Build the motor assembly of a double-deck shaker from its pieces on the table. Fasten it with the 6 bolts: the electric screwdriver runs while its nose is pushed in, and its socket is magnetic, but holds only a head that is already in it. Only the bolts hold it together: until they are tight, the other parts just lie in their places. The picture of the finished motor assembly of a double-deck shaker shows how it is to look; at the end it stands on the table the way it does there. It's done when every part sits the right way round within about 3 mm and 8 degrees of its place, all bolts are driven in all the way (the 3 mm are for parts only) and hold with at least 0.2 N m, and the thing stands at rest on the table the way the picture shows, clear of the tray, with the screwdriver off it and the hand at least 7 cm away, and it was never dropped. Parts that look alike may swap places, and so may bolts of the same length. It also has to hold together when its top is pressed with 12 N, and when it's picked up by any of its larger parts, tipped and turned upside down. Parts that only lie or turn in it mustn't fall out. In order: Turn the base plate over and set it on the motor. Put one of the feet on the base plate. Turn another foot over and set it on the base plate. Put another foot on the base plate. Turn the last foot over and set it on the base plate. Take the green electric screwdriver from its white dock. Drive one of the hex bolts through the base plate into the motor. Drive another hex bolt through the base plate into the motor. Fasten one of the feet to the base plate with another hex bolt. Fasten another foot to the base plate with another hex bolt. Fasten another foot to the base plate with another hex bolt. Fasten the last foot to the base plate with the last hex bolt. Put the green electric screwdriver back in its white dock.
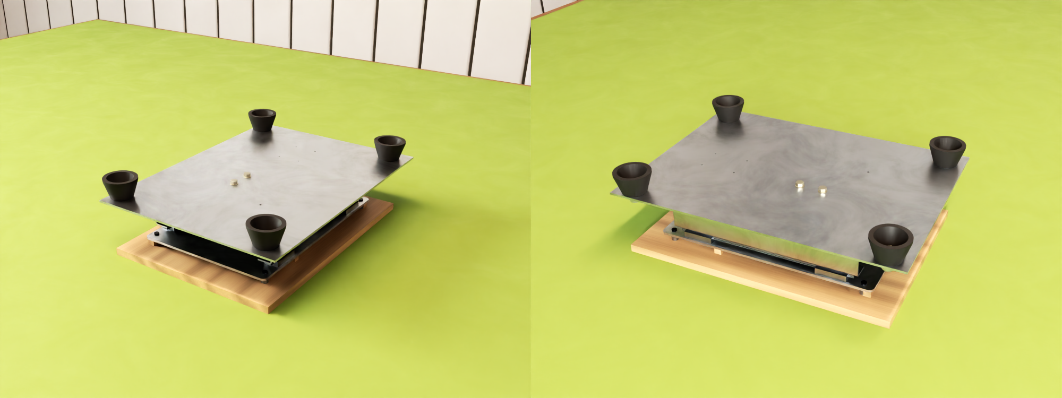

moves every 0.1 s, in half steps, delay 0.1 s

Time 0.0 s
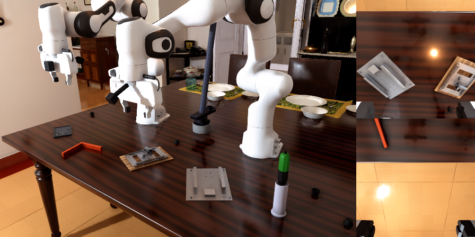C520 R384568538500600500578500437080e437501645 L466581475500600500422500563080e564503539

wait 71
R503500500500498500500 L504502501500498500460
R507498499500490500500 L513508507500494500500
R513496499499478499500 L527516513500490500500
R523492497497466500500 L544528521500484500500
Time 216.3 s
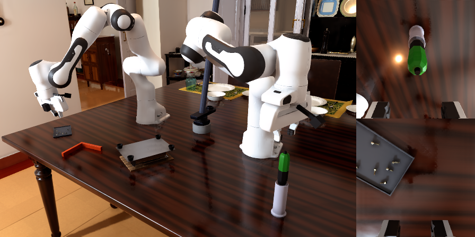C520 R342629614517598513577495437030e425508638 L579594451500600501419500441050e525529557

R478504585507546501500
R482504564507536501500
R485500544506524500500
R493500521503512500500
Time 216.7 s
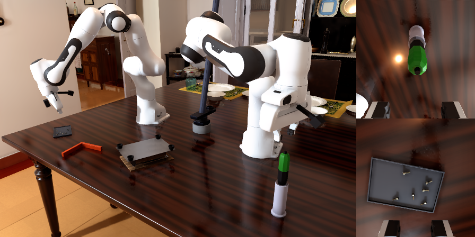C520 R337630632521597511551499414030e422509639 L579594451500600501419500441050e525529557

hold
hold
R500500500
hold
hold
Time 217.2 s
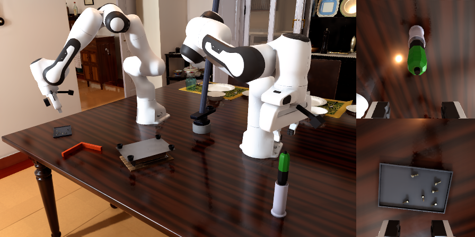C520 R336630635522597511547500412030e421509639 L579594451500600501419500441050e525529557

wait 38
R497502500500500500497
R494512500500504506500
R490526496499506513497
R482542479493510521500
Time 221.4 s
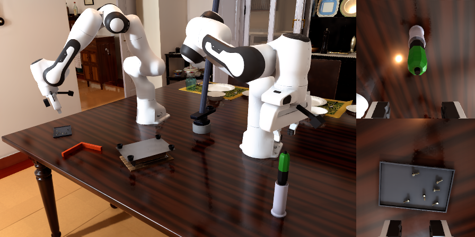C520 R335631635519598511545501411024e421509638 L579594451500600501419500441050e525529557

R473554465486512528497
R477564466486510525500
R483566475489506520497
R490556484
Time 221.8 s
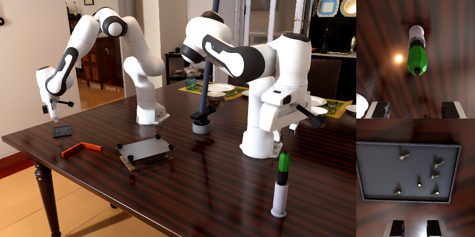C520 R331643629504600502538501408019e417514634 L579594451500600501419500441050e525529557

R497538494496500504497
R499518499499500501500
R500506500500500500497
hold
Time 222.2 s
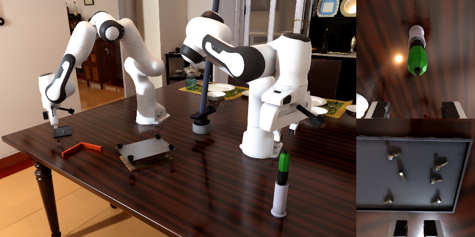C520 R330650628501600500538500407013e413518631 L579594451500600501419500441050e525529557

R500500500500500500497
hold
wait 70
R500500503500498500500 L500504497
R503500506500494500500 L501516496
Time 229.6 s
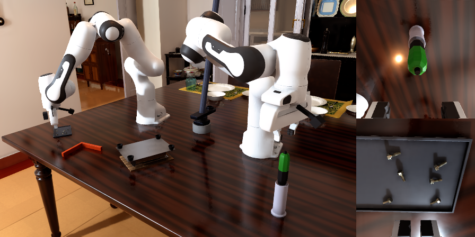C520 R330650627501600500538500407009e413519630 L579594451500600501419500441050e525529557

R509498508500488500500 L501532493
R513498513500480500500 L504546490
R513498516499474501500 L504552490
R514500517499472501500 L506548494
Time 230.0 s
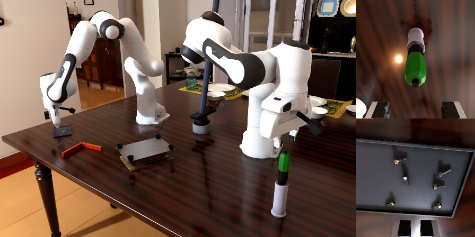C520 R331650629501600501546500411009e413517632 L579600449500600501419500441050e525529554

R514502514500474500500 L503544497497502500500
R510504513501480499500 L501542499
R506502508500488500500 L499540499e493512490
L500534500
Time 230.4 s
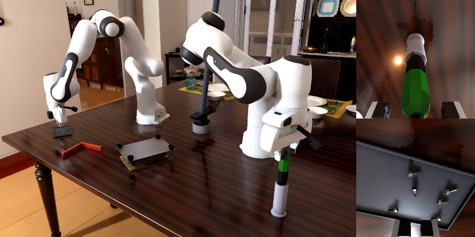C520 R334650632500600501562500421009e413516635 L580609448500600500419500442050e525530551

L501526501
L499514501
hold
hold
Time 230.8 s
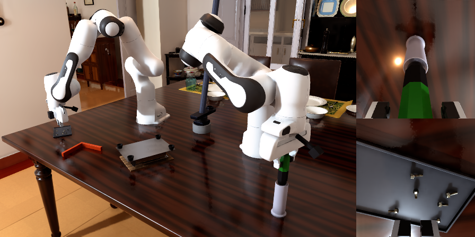C520 R334650633500600500563500423009e413515636 L580615448500600500419500442050e524532550

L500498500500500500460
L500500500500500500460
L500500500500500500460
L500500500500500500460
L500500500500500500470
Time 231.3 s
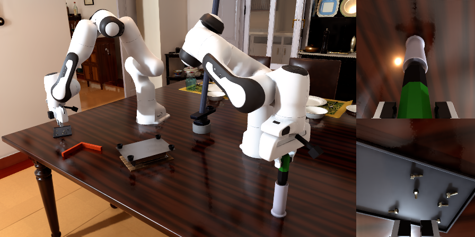C520 R334650633500600500563500423009e413515636 L580615448500600500419500442030e524532550

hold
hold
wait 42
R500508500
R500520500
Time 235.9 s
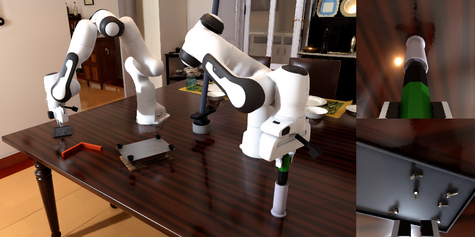C520 R334650633500600500563500423009e413515636 L580615448500600500419500442028e524532550

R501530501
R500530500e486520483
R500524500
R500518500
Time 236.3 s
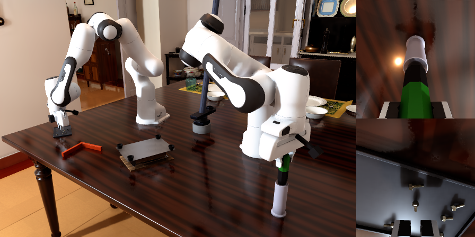C520 R334656633500600500563500423009e410519633 L580615448500600500419500442028e524532550

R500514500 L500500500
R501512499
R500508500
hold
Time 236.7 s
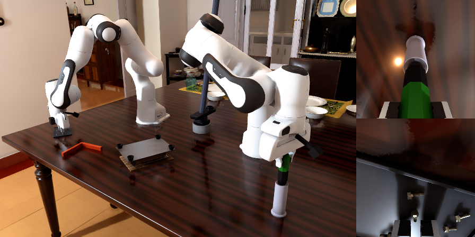C520 R334659633500600500563500423009e408521632 L580615448500600500419500442028e524532550

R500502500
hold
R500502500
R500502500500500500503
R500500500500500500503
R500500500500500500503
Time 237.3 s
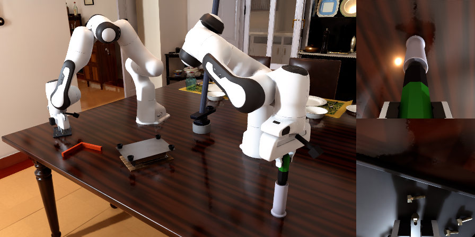C520 R334660633500600500563500423009e408521632 L580615448500600500419500442028e524532550

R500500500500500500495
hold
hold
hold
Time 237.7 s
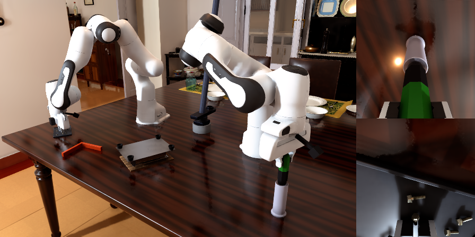C520 R334659633500600500563500423004e408521632 L580615448500600500419500442028e524532550

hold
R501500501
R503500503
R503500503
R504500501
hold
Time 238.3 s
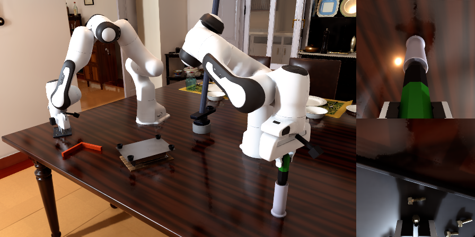C520 R335659633500600500563500423004e408521632 L580615448500600500419500442028e524532550

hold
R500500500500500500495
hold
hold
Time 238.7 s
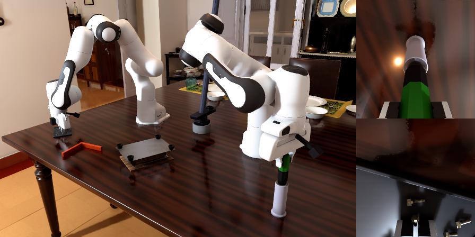C520 R335659633500600500563500423002e408521632 L580615448500600500419500442028e524532550

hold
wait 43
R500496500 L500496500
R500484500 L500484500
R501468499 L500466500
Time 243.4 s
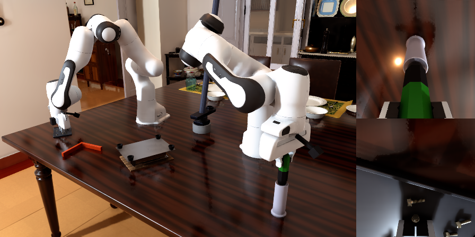C520 R335659633500600500563500423001e408521632 L580615448500600500419500442028e524532550

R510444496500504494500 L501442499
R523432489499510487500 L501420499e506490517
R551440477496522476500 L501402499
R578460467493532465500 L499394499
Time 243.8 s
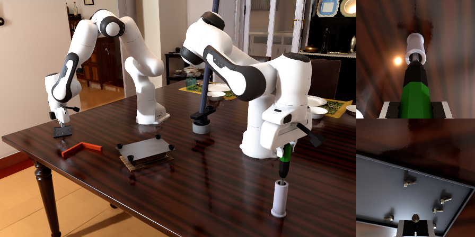C520 R337649632504600499560497420001e415514636 L580604448500600500419500442028e525530553

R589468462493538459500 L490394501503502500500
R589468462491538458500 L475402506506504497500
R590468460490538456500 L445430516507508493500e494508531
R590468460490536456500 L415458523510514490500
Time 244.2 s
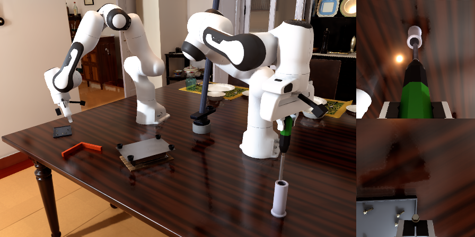C520 R354641625528596490535480408001e421507643 L577583449501600501418501443028e527527557

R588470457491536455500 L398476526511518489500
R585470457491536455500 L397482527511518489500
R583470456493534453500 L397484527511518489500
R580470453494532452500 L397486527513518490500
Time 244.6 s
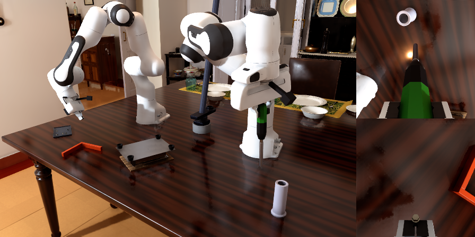C520 R373635616550582473501469405001e425504649 L558576454509599507413511452028e525530566

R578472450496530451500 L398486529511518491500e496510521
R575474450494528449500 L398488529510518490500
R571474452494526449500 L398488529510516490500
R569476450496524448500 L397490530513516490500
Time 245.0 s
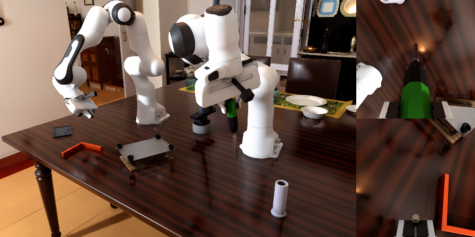C520 R389629606567561458469471409001e425503649 L537573460518597513409522465028e524533572

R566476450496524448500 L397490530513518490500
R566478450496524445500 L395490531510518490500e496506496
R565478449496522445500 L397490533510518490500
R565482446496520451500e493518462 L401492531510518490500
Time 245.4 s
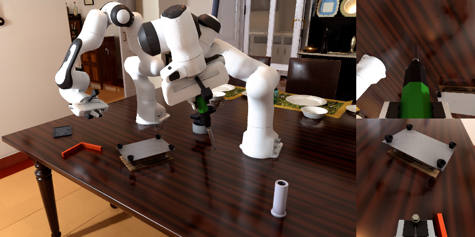C520 R403624596576533444445485417001e423505646 L515571466528594518407531479028e524533572

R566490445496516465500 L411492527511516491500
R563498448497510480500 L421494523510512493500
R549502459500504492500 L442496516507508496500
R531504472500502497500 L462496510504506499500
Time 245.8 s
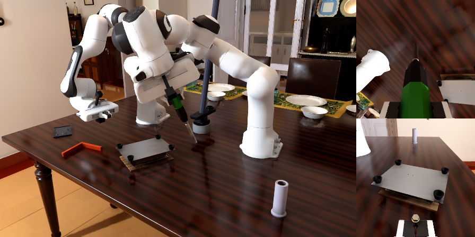C520 R417622585575511435435499424001e424508639 L496570473537591520408539492028e523534568

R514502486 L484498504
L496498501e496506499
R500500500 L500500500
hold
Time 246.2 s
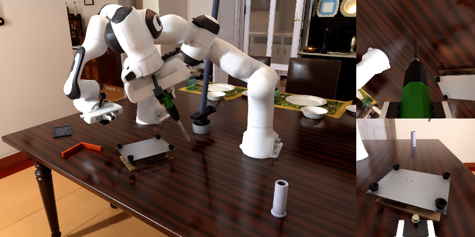C520 R421622581575510434434500425001e425507638 L491570474538590521408540495028e523534567

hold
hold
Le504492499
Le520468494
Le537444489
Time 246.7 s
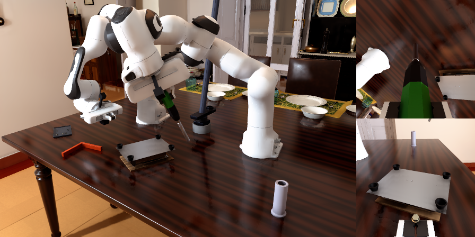C520 R421622581575510435434500425001e425508638 L491570474538590521408540495028e523534567

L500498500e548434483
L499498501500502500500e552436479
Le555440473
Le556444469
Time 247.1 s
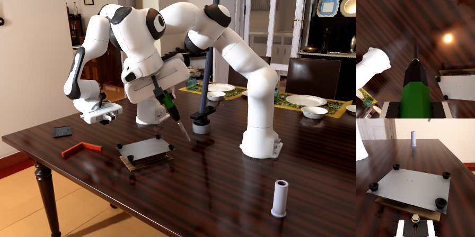C520 R421622581575510435434500425001e425508638 L491570474539590521409541495028e531522563

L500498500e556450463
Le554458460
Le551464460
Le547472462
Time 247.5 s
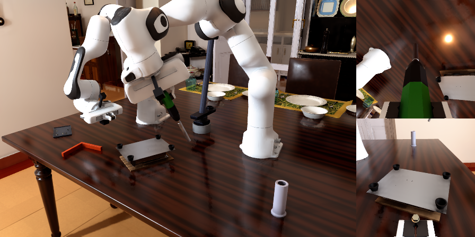C520 R421622581575510435434500425001e425508638 L491570474539590521409541495028e543512556

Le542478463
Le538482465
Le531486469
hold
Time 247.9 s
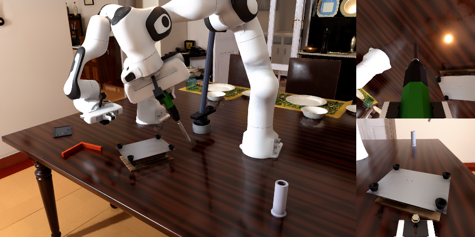C520 R421622581575510435434500425001e425508638 L491570474539590521409541495028e551507548

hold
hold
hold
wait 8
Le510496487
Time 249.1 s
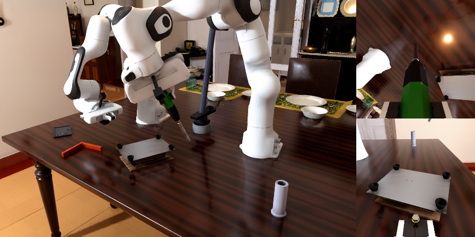C520 R421622581575510435434500425001e425508638 L491570474538590521408540495028e554506546

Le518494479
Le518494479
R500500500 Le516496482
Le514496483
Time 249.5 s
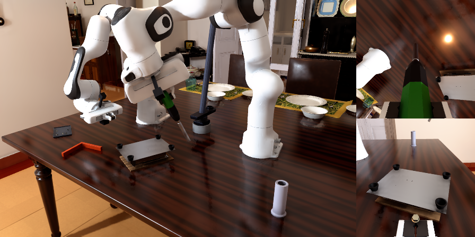C520 R421622581575510434434500425001e425508638 L491570474539590521409540495028e556505543

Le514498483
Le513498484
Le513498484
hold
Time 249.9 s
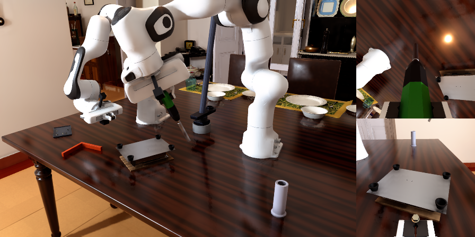C520 R421622581575510435434500425001e425508638 L491570474539590521409540495028e559504540

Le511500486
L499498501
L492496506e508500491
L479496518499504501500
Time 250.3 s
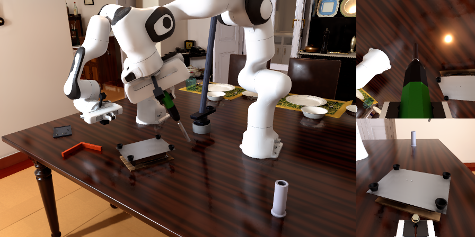C520 R421622581575510435434500425001e425508638 L491570474539590521409540495028e562504537

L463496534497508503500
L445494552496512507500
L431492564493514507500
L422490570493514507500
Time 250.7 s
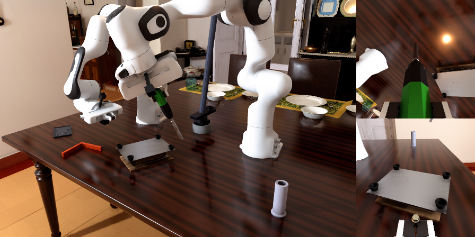C520 R421622581575510435434500425001e425508638 L484569481537591517407538499028e561504539

L418490574493514507500
L420490575494516509500
L422490578494516509500
L424492579494514509500
